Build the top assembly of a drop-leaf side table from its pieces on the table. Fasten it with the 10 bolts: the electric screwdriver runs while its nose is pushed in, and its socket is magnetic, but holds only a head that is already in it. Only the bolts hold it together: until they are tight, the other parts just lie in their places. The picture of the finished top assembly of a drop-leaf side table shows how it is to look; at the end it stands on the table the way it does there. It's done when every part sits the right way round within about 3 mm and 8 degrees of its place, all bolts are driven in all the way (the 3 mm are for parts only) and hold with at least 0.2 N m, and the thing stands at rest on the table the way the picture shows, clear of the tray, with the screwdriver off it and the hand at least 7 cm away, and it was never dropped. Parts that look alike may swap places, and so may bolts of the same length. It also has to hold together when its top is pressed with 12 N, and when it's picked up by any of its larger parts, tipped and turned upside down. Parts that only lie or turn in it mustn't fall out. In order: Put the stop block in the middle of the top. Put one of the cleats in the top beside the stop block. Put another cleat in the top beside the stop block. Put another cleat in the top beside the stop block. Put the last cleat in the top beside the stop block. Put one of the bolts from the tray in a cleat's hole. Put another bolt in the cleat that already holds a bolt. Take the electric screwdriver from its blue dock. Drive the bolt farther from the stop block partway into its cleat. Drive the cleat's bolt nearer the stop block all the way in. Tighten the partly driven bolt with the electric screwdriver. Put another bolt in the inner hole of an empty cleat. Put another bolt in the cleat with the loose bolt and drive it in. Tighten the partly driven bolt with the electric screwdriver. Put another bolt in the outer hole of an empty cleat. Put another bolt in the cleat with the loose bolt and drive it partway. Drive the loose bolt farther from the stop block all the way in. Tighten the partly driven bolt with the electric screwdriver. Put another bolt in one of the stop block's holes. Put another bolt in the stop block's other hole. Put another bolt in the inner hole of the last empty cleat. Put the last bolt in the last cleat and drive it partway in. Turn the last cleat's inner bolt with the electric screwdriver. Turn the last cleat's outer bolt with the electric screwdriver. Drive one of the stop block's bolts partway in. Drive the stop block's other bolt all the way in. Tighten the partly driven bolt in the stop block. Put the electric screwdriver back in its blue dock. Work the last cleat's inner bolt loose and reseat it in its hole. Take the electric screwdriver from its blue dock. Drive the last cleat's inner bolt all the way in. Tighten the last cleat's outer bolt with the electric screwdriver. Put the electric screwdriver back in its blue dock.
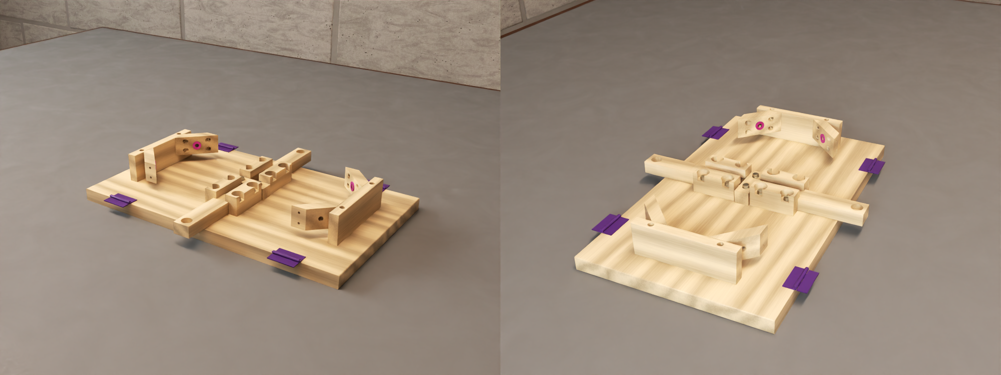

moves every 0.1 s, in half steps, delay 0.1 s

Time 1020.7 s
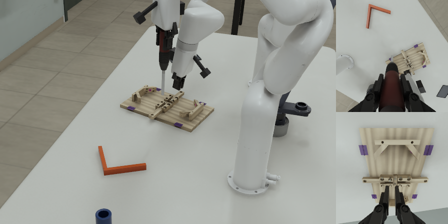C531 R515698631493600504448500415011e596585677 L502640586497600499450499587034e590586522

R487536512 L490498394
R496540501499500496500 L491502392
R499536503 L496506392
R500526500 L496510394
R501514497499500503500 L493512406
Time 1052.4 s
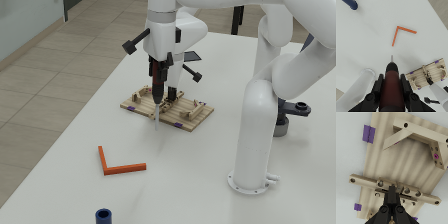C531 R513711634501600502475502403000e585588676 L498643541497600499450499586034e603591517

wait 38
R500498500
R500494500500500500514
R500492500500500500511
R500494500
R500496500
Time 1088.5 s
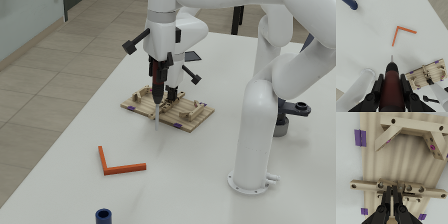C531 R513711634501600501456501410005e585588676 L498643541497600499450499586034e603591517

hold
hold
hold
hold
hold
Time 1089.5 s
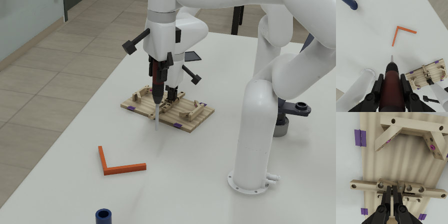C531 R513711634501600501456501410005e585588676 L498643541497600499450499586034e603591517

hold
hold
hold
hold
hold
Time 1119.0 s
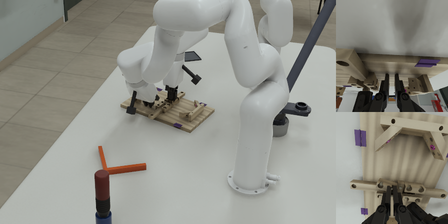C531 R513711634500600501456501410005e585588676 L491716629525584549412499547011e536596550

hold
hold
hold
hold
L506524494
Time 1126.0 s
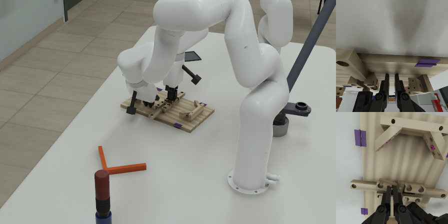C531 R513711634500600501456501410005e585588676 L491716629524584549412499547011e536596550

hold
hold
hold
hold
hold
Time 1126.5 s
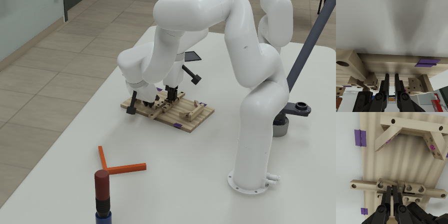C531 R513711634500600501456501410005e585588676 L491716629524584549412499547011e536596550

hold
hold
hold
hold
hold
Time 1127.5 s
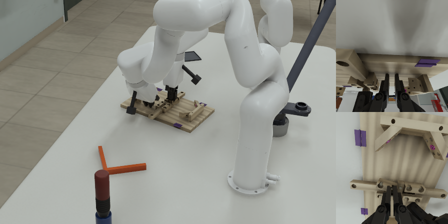C531 R513711634500600501456501410005e585588676 L491716629524584549412499547011e536596550

R500500500500498500500
R499500498500494500500
R499502498500492500500
R501502497500490500500
R501502497500490500500
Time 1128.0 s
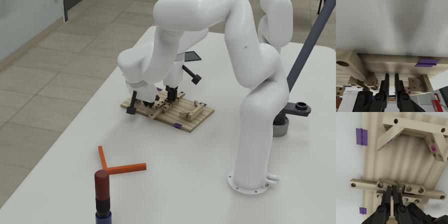C531 R513712634500600501462501408005e585588676 L491716629524584549412499547011e536596550

R501504497500490500500
R501504497500492500500
R504504499500494500500
R504502499500496500514
R502502499500498500505
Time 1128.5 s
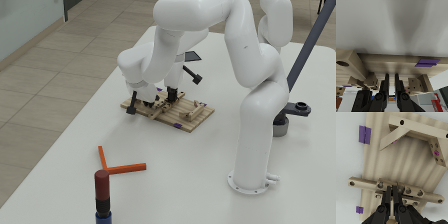C531 R513712633500600501467501406005e584588676 L491716629524584549412499547011e536596550

hold
hold
hold
hold
hold
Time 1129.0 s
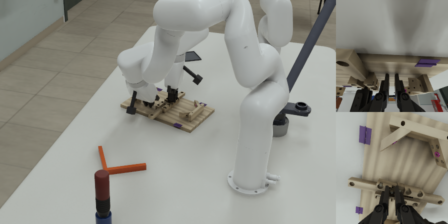C531 R513712633500600501467501405011e584588676 L491716629524584549412499547011e536596550

hold
hold
hold
hold
hold
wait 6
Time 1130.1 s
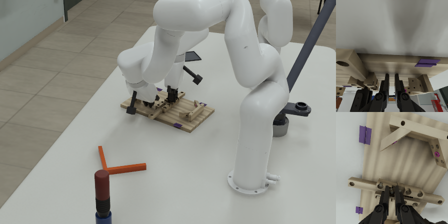C531 R513712633500600501467501405011e584588676 L491716629524584549412499547011e536596550

hold
hold
hold
hold
hold
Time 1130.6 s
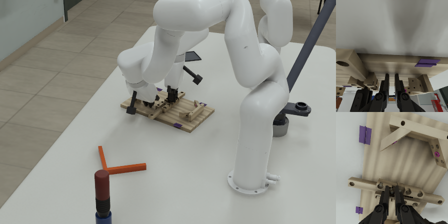C531 R513712633500600501467501405011e584588676 L491716629524584549412499547011e536596550

hold
hold
hold
hold
hold
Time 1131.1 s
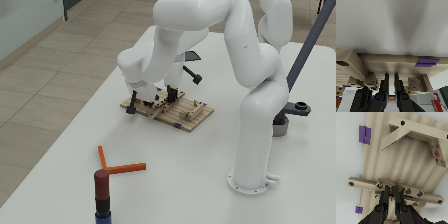C531 R513712633500600501467501405011e584588676 L491716629524584549412499547011e536596550

hold
hold
hold
hold
hold
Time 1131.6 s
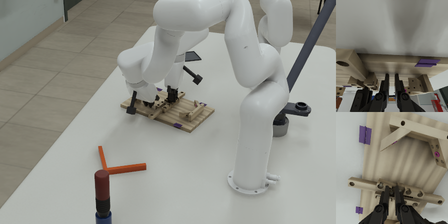C531 R513712633500600501467501405011e584588676 L491716629524584549412499547011e536596550

hold
hold
hold
hold
hold
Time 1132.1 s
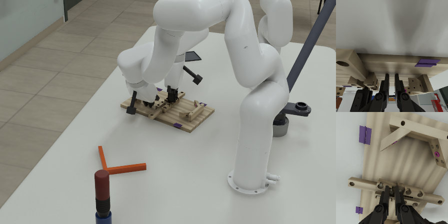C531 R513712633500600501467501405011e584588676 L491716629524584549412499547011e536596550

hold
hold
hold
hold
hold
hold
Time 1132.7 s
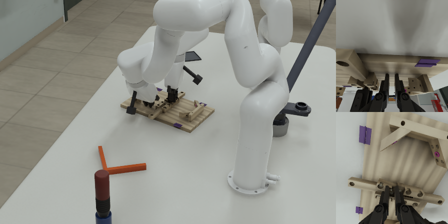C531 R513712633500600501467501405011e584588676 L491716629524584549412499547011e536596550

hold
hold
hold
hold
hold
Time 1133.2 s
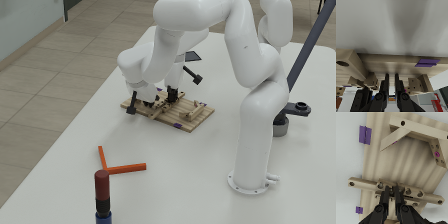C531 R513712633500600501467501405011e584588676 L491716629524584549412499547011e536596550

hold
hold
hold
hold
hold
hold
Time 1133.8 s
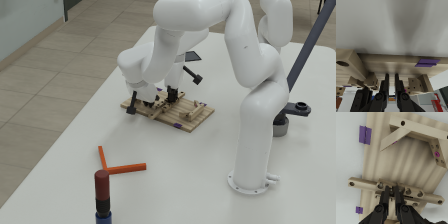C531 R513712633500600501467501405011e584588676 L491716629524584549412499547011e536596550

hold
hold
hold
hold
hold
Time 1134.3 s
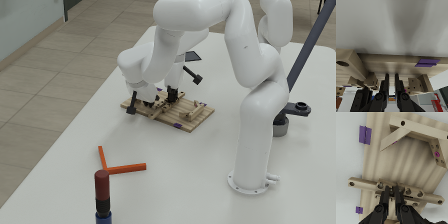C531 R513712633500600501467501405011e584588676 L491716629524584549412499547011e536596550

hold
hold
hold
hold
hold
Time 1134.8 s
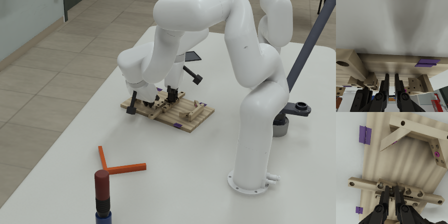C531 R513712633500600501467501406011e584588676 L491716629524584549412499547011e536596550

hold
hold
hold
hold
hold
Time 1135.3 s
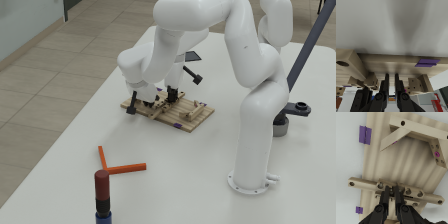C531 R513712633500600501467501406011e584588676 L491716629524584549412499547011e536596550

hold
hold
hold
hold
hold
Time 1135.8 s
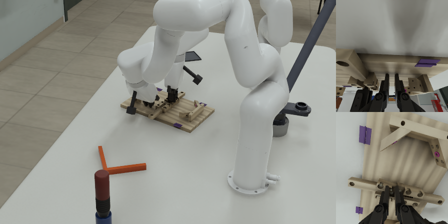C531 R513712633500600501467501406011e584588676 L491716629524584549412499547011e536596550

hold
hold
hold
hold
hold
hold
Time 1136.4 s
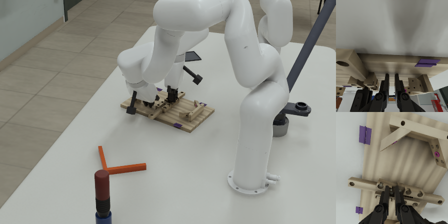C531 R513712633500600501467501406011e584588676 L491716629524584549412499547011e536596550

hold
hold
hold
hold
hold
hold
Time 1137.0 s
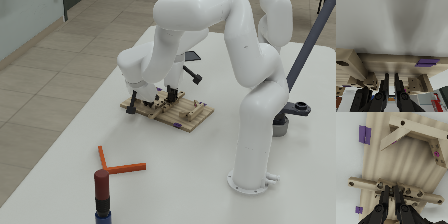C531 R513712633500600501467501406011e584588676 L491716629524584549412499547011e536596550

hold
hold
hold
hold
hold
hold
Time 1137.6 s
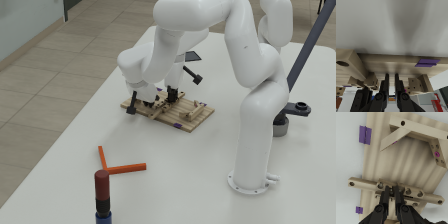C531 R513712633500600501467501405011e584588676 L491716629524584549412499547011e536596550

hold
hold
hold
hold
hold
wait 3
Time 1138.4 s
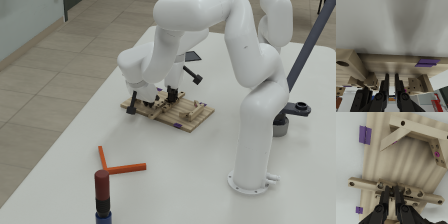C531 R513712633500600501467501405011e584588676 L491716629524584549412499547011e536596550

hold
hold
hold
hold
hold
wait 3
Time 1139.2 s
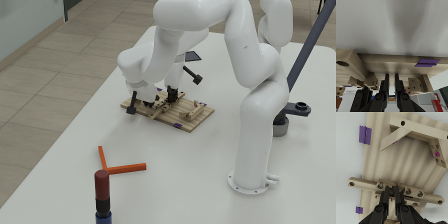C531 R513712633500600501467501405011e584588676 L491716629524584549412499547011e536596550

hold
hold
hold
hold
hold
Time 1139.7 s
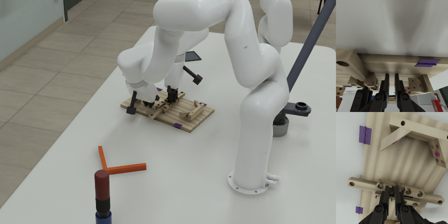C531 R513712633500600501467501405011e584588676 L491716629524584549412499547011e536596550

hold
hold
hold
hold
hold
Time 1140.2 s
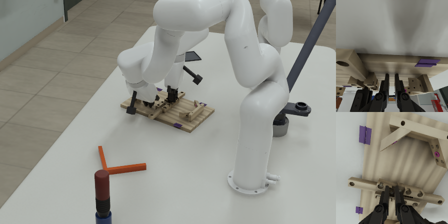C531 R513712633500600501467501405011e584588676 L491716629524584549412499547011e536596550

hold
hold
hold
hold
hold
hold
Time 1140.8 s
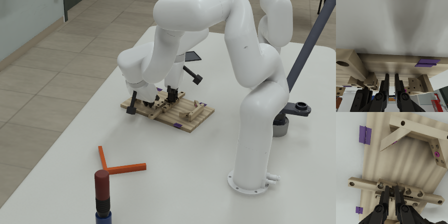C531 R513712633500600501467501405011e584588676 L491716629524584549412499547011e536596550

hold
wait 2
R499502498
hold
hold
R500502500500500500489
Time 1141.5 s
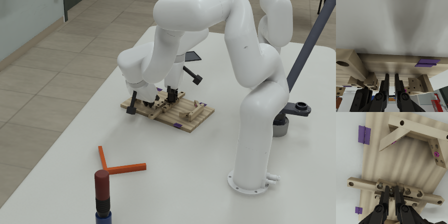C531 R513712633500600501467501405011e584588676 L491716629524584549412499547011e536596550

hold
hold
hold
hold
hold
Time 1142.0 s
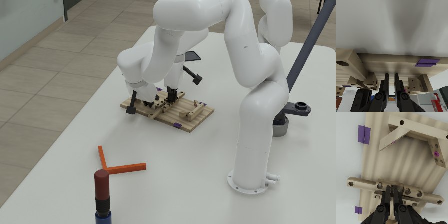C531 R513712633500600501467501405005e584588676 L491716629524584549412499547011e536596550

hold
hold
hold
hold
R500502500
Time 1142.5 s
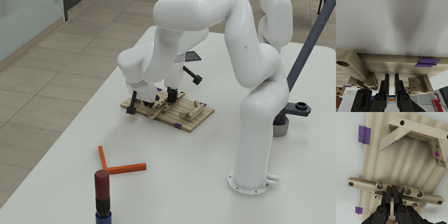C531 R513712633500600501467501405005e584588676 L491716629524584549412499547011e536596550

hold
hold
hold
hold
R501500502
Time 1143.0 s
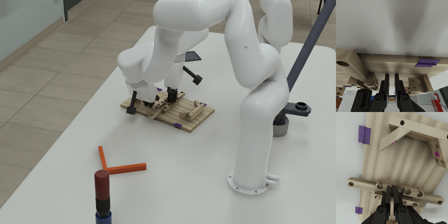C531 R513712633500600501467501405005e584588676 L491716629524584549412499547011e536596550

hold
hold
R500498500
hold
R500498500
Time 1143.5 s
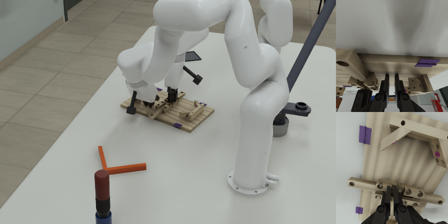C531 R513712633500600501467501405005e584588676 L491716629524584549412499547011e536596550

R502498499
hold
R502496499
hold
R502496499
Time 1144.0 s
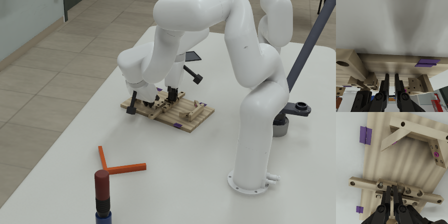C531 R514712633500600501467501405005e585588676 L491716629524584549412499547011e536596550

hold
R499496498
hold
R499494498
hold
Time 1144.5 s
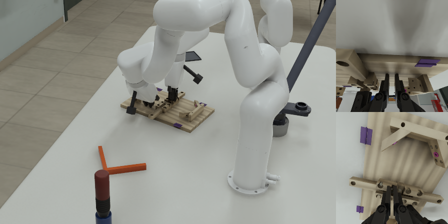C531 R514711633500600501467501405005e585588676 L491716629524584549412499547011e536596550

hold
R499492498
hold
R499490498
hold
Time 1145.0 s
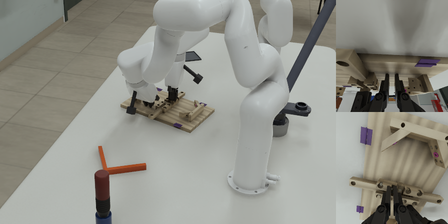C531 R514711633500600501467501405005e585588676 L491716629524584549412499547011e536596550

R499490498
hold
R499488498
hold
R500500500 L500500500500500500500
